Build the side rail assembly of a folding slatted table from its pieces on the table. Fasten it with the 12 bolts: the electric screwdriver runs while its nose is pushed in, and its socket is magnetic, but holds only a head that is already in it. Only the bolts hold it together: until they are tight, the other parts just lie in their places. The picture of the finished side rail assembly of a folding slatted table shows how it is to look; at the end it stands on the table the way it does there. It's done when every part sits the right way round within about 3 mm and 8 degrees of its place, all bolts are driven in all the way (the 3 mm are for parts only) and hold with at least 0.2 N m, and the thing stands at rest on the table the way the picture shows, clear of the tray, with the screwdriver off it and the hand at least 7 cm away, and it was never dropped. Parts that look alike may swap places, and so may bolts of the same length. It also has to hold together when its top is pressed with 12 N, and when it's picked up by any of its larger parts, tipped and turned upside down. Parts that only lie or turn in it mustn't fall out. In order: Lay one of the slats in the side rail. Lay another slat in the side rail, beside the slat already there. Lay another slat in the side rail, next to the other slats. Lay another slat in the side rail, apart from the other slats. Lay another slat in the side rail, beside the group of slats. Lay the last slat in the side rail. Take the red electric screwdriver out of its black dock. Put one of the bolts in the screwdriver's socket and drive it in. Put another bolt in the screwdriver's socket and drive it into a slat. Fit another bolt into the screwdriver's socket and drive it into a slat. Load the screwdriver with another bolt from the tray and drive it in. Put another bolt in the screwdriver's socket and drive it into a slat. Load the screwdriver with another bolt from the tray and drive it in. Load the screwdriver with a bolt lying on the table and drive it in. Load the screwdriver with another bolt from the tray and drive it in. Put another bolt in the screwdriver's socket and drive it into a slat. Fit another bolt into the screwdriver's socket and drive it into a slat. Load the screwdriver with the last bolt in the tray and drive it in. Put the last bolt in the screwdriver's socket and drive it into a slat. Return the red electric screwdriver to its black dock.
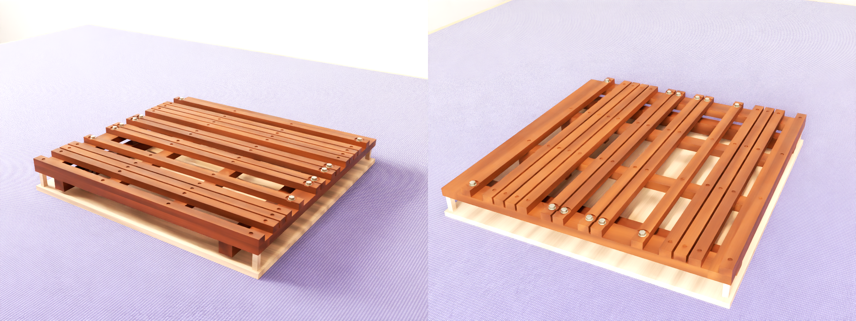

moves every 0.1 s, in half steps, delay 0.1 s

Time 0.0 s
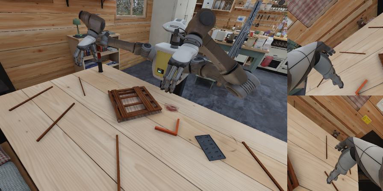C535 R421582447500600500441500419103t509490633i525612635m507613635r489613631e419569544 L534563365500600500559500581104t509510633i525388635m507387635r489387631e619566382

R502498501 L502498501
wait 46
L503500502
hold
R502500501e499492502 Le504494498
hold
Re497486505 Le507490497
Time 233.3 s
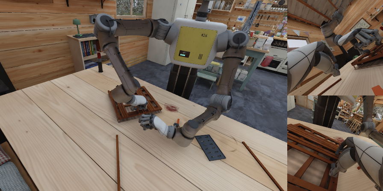C535 R504639412504596526592487537020t516526622i518576624m507547580r489544571e454531436 L506633371416549523547587487000t518461622i519437624m506453580r489456571e628614406

R503504499
R503508502
R502508504
hold
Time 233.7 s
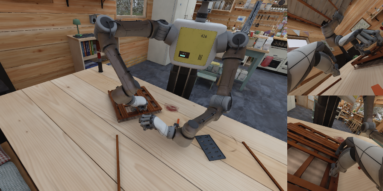C535 R505641412504596526592486538020t516526622i518576624m507547580r489544571e454532436 L506633371416549523547587487000t518461622i519437624m506453580r489456571e628614406

R505500503
R508498502
hold
hold
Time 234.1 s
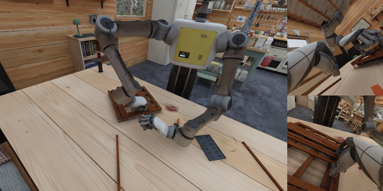C535 R505641412503596526592487538020t516526622i518576624m507547580r489544571e454532435 L506633371416549523547587487000t518461622i519437624m506453580r489456571e628614406

R503498502
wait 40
R503498502
hold
hold
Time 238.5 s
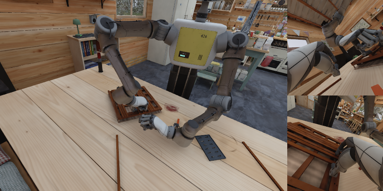C535 R506641412504596526592487538020t516526622i518576624m507547580r489544571e454532435 L506633371416549523547587487000t518461622i519437624m506453580r489456571e628614406

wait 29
R502494501
R502490501
R502486501
R502486501
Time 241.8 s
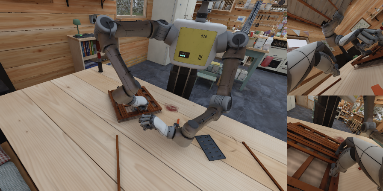C535 R506640412504597526592487538020t516526622i518576624m507547580r489544571e454531436 L506633371416549523547587487000t518461622i519437624m506453580r489456571e628614406

R501488503
hold
hold
hold
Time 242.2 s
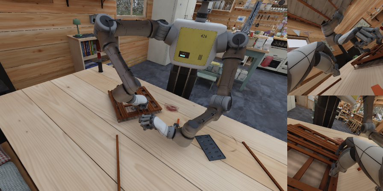C535 R505639412504596526592487538020t516526622i518576624m507547580r489544571e453530436 L506633371416549523547587487000t518461622i519437624m506453580r489456571e628614406

hold
R502498501
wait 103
Lt500501500i500499500
R502488501 L515500498
R502474501t500501500i500499500 L537500492501500498500
R500460500499506502500 L563500484500500496500
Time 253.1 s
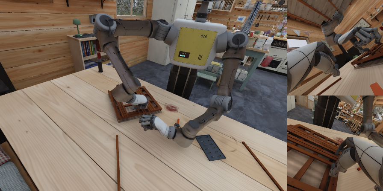C535 R505636412504596526592487537019t516526622i518576624m507547580r489544571e453529437 L510633370416549523548587487001t518462622i519436624m506453580r489456571e631614406

R498450499498512503500 L584500480500498493500t500501500
R492448498498520503500t500502499i500498499e484462530 L595500478501498487500i500499500e585498486
R486452496498526503500t500505499i500495499m500500498r500500499 L600498476504498481500
R481460493498530503500t501508499i501493498m500500496r500500497 L601498474503498479500t500501500
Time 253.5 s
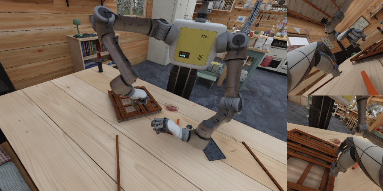C535 R503626411504597524596489525016t516528622i518573623m507547580r489544571e449521444 L529634366421557522556582489002t517463622i519435624m506453580r489456571e649614404

R477466491495532504500t500509498i501491497r500500497 L601496474503498479500e589472479
R476470493495530504500t500498501i500501501m500500502r500500502 L600496473503498479500t500501500i500499500
R475470492497530505500t499497501i499503502m500500502 L600498473504498477500
R473470491497530505500t499496501i499504502m500500502 L601498472504496477500t500502500i500498500
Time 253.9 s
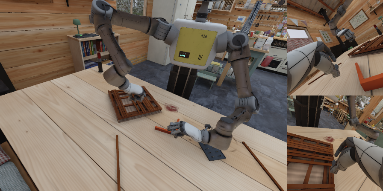C535 R498620409506598520600493502011t517531622i518570623m507547579r489544571e445515454 L551634360431569522569572493004t517464622i519435624m506453580r489456571e668608401

R472472488495532504500m500500502 L603496473503496476500t500501500i499500500e575456484
R471472490495532504500i500499500e485490545 L604496474503498476500t500502500i500499500
R471474490497530505500i500499500 L604496471504498477500t500501500i500499500
R471474490497530505500t500501500 L603498473504498477500t500501500i500498500
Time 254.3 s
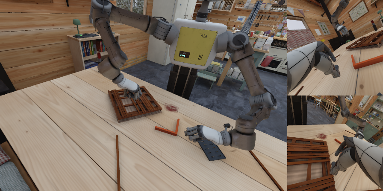C535 R493615406507598516598496482012t516530622i518571624m507547580r489544572e443512461 L570634355442578522580560496006t517465622i519434624m506453580r489456571e681601399

R471474490497530505500t500505499i500496498m500500498r500500498 L603496473503498476500i500499500
R471472490495530504500t500508498i501493497m500500496r500500497 L603496473503498476500t500501500i500499500e555452491
R471472490495530504500t501509498i502491497r500500497 L604496474504498477500
R470474491497532505500t500506499i501495499m500500497r500500497e501478529 L604496474504496477500t500501500
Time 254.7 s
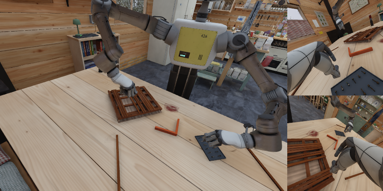C535 R486610404507599512592498461004t517536621i519565621m507547577r489544569e441508470 L593634349455586523589546499007t517466622i519432624m506453580r489456571e694591399

R469472489497532505500t499496502i499504503m500500502r500500503 L605496472503496476500
R469472489496530507500 L603498473503498476500
R471474490494530506500r500500503 L600496473503498476500e527452493
R470474491495530504500m499500502 L601498472503498476500
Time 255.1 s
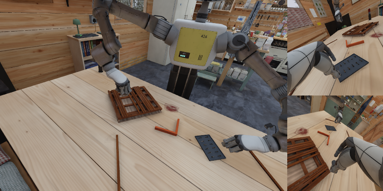C535 R480604401506600508581500441006t517535622i518567624m507547578r489544571e441504477 L615634343470592524595531503008t517467622i519432624m506453580r489456571e703582399

R470472491497530505500e499490529 L601500472503498476500
R468472490497532505500m500500501 L601504472503496476500
R469472489496532507500e499498529 L601504472503496476500
R471474490496530507500 L600510473504498477500
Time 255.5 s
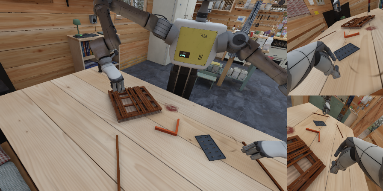C535 R473598398504600505565501424007t517534622i518568624m507547580r489544571e441501485 L638635337485595526599514506008t517467622i519432624m506453580r489456571e708573399

R473472491495530504500e499506529 L596516476502498480500
R471470490495528504500 L582528479502498485500
R471470490497526505500e496512526 L562540486502500489500
R476472490497520505500 L536540491
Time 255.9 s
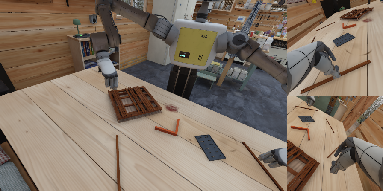C535 R466592395501600501545501411007t517534622i518568624m507547580r489544571e441502493 L659641332496596528600501508008t517467622i519432624m506453580r489456571e709571397

R481482496 L514532497
R489488498497504501500 L502520501
R493490500 L499512502
R496492500500502500500 L499506502498500499500
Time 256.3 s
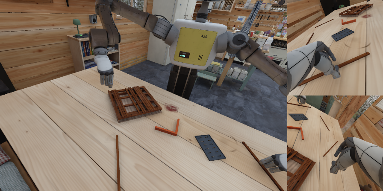C535 R463589393500600500541500409007t517534622i518568624m507547580r489544571e441502495 L661646331497596529600501507008t517467622i519432624m506453580r489456571e707573397

R497494501 L501504503
R497496501
hold
L499500502
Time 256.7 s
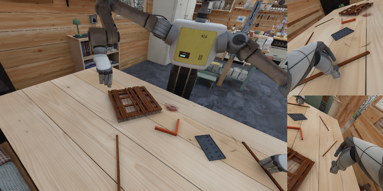C535 R463588393500600500540500408007t517534622i518568624m507547580r489544571e441502495 L661647331498596528600500507008t517467622i519432624m506453580r489456571e707573397

hold
hold
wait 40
L501506505
L500514507
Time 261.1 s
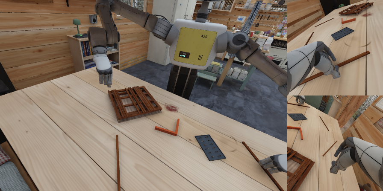C535 R463588393500600500540500408007t517534622i518568624m507547580r489544571e441502495 L661648332497596528600500507008t517467622i519432624m506453580r489456571e707574397

L501520505e493504496
L501518503
L502512501498498499500
L501508503
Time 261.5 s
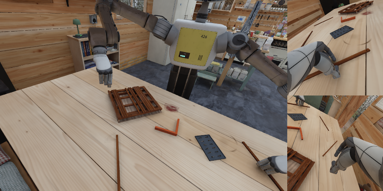C535 R463588393500600500540500408007t517534622i518568624m507547580r489544571e441503495 L661652332498596528600500508008t517467622i519432624m506453580r489456571e706575397

hold
L501500503
Lt500499500i500502500
Lt501496500i500505500
R502498501
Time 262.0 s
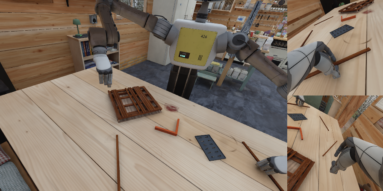C535 R463588393500600500540500408007t517534622i518568624m507547580r489544571e441503495 L661653332498596527600500508006t517466622i519434624m506453580r489456571e706575397

Lt500496500i500505500
Lt501496500i501505500
Lt501496500i501505500
Lt500499500i500502499
Lt500496498i500505497m500500498r500500498
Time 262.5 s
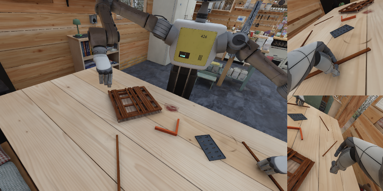C535 R463588393500600500540500408007t517534622i518568624m507547580r489544571e441502495 L661653332498596527600500508000t518462623i519438624m507453580r489456571e706575397

Lt500492497i501508495m500500496r500500497
Lt501491497i502509496r500500497
Lt501491497m500500497r500500497
Lt501491497m500500497r500500497
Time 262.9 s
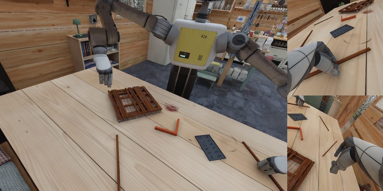C535 R463588393500600500540500408007t517534622i518568624m507547580r489544571e441502495 L661653332498596527600500508000t518461622i519439623m507453576r489456568e706575397

Lt501491497m500500497r500500497
Lt501491497m500500497r500499497
Lt501491497m500500497r500499497
Lt501491497m500500497r500499497
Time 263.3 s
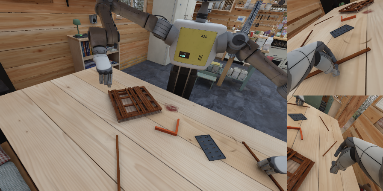C535 R463588393500600500540500408007t517534622i518568624m507547580r489544571e441502495 L661653332498596527600500508000t518461622i520439623m507453572r489455564e706575397

L501496503t501491497m500500497r500499497
L501494503t501491497m500499497
L499492502t501491497r500499499
L499486502t501492497m500499499r500499499
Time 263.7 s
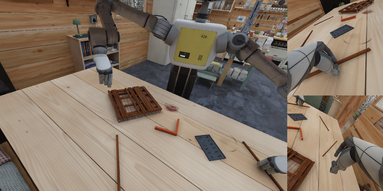C535 R463588393500600500540500408007t517534622i518568624m507547580r489544571e441503495 L661652332498596527600500508000t518461622i520439624m507452568r489454561e706575397

L499482502t501492497
L501480503t501492497
L501480503t501492497
L502484501
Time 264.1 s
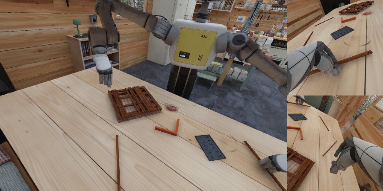C535 R463588393500600500540500408007t517534622i518568624m507547580r489544571e441502495 L661648332498596527600500508000t518461622i520439624m507452568r489453560e708573398

hold
hold
hold
L499498502
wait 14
Lt502491497
hold
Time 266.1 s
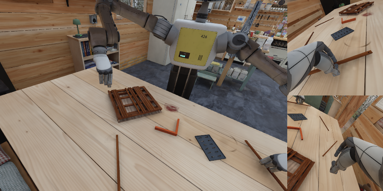C535 R463588393500600500540500408007t517534622i518568624m507547580r489544571e441502495 L661647332498596527600500508000t518461622i520439624m507452568r489453560e708573397

hold
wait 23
Lt503491496
Lt503491496
hold
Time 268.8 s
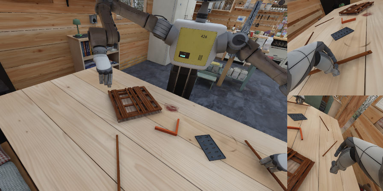C535 R463588393500600500540500408007t517534622i518568624m507547580r489544571e441502495 L661647332498596527600500508000t518460622i520439624m507452568r489453560e708573397

Lt503491497
Lt503492497
Lt503491497
Lt503491497
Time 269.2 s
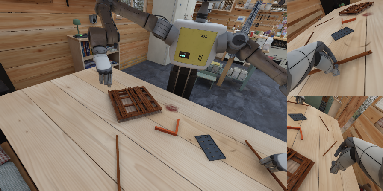C535 R463588393500600500540500408007t517534622i518568624m507547580r489544571e441503495 L661647332498596527600500508000t518460622i520439624m507452568r489453560e708573397

Lt503491496
Lt503491496
Lt503492496
R509500501i500499500 L501490503t503492497
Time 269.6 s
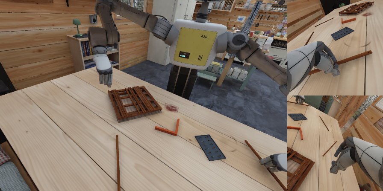C535 R463588393500600500540500408007t517534622i518568624m507547580r489544571e441502495 L661647332498596527600500508000t518460622i520439624m507452568r489453560e708573397

R527504493499498497500 L501472503t503492497
R548506487499494495500t500501500 L492450505t503491497
R565508481497492489500 L479430508500502500500t503491497
R574512477497488482500i500498499 L460422516500504500500t503491497
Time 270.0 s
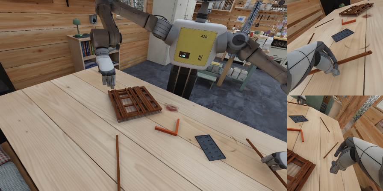C535 R470589391503600500543499410007t517534622i518567624m507547580r489544571e441502490 L660640333498596527600500508000t518460622i520439624m507452568r489453560e711568398

R584514473496482476500t500501500i500499500 L442422523498506499500t503491496
R586514470494478471500i500499500 L428426527497508498500t503491496
R586514470494478471500t500504499i500496499m500500499r500500499 L421432530497508498500t503491496e497472486
R585516471495478469500t500507498i501493497m500500496r500500497 L418436532497508498500t503492497
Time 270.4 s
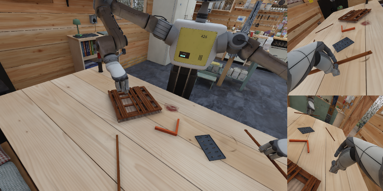C535 R488592385521598499553488416005t517535622i518566624m507547580r489544571e441506478 L647624337501597525600498503000t518460622i520439624m507452568r489453560e713562397

R586516470495478469500t501509497i502492496r500500497 L417438534497508501500t503492497
R586516470495478469500t500505499i500496499m500500497r500500497 L417440534497508501500t503491497
R586516470495478469500t499496502i499504503m500500502r500500503 L417440534496508500500t503491496
R586516470493478468500t499495502i499504503e502616450 L415438533496508500500t504491496
